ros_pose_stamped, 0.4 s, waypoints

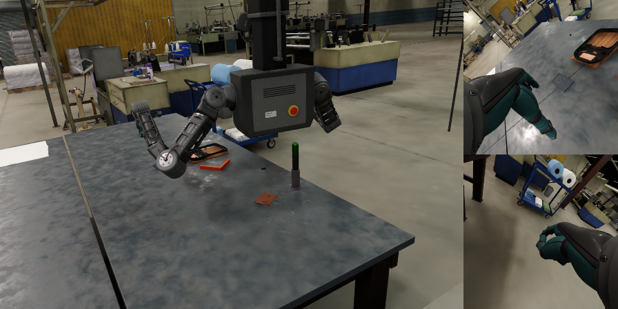R 647 -493 65, 8 -2 -100, 98 -20 8, 0, tips 33 78 94, 28 110 122, 6 40 64, -10 38 59. L 354 529 226, 0 0 -100, -100 0 0, 71, tips 15 12 123, 15 -104 124, 6 -44 74, -10 -40 66. Base. Camera -1380 629 772, 89 -28 -36, -32 -94 -8
right_pose: {position: {x: 0.6473, y: -0.4926, z: 0.0646}, orientation: {x: 0.773, y: 0.633, z: 0.027, w: 0.032}}
right_gripper: {position: 0.0000}
right_thumb: {thumb_x: 0.0325, thumb_y: 0.0781, thumb_z: 0.0942}
right_index: {index_x: 0.0284, index_y: 0.1097, index_z: 0.1216}
right_middle: {middle_x: 0.0059, middle_y: 0.0404, middle_z: 0.0644}
right_ring: {ring_x: -0.0103, ring_y: 0.0377, ring_z: 0.0590}
left_pose: {position: {x: 0.3536, y: 0.5290, z: 0.2258}, orientation: {x: 0.707, y: -0.707, z: 0.001, w: 0.000}}
left_gripper: {position: 0.0709}
left_thumb: {thumb_x: 0.0152, thumb_y: 0.0123, thumb_z: 0.1230}
left_index: {index_x: 0.0152, index_y: -0.1037, index_z: 0.1244}
left_middle: {middle_x: 0.0060, middle_y: -0.0435, middle_z: 0.0742}
left_ring: {ring_x: -0.0102, ring_y: -0.0402, ring_z: 0.0664}
base: {forward: 0.0000, left: 0.0000, turn_left: 0.000}

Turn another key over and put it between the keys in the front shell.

right_thumb: {thumb_x: 0.0325, thumb_y: 0.0782, thumb_z: 0.0943}
right_index: {index_x: 0.0284, index_y: 0.1096, index_z: 0.1216}
right_middle: {middle_x: 0.0059, middle_y: 0.0404, middle_z: 0.0643}
right_ring: {ring_x: -0.0104, ring_y: 0.0384, ring_z: 0.0593}
left_pose: {position: {x: 0.3476, y: 0.4933, z: 0.2139}, orientation: {x: 0.665, y: -0.747, z: -0.002, w: 0.010}}
left_gripper: {position: 0.0483}
left_thumb: {thumb_x: 0.0152, thumb_y: -0.0049, thumb_z: 0.1220}
left_index: {index_x: 0.0152, index_y: -0.0902, index_z: 0.1251}
left_middle: {middle_x: 0.0061, middle_y: -0.0435, middle_z: 0.0741}
left_ring: {ring_x: -0.0102, ring_y: -0.0398, ring_z: 0.0670}
base: {forward: 0.0000, left: 0.0001, turn_left: 0.000}
